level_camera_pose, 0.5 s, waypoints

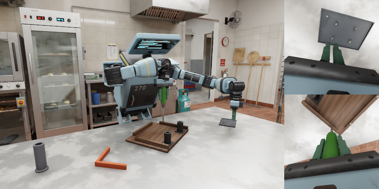R 129 230 1084, 0 100 -1, -93 0 -36, 34. L 586 373 1101, 0 100 0, 51 0 86, 10. Base. Camera 421, 0 19 98, 100 1 0
R532557521500600499407500464034 L647593525500600500551500586010 B500500500

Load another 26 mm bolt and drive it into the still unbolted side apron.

R532559521500600499407500464024
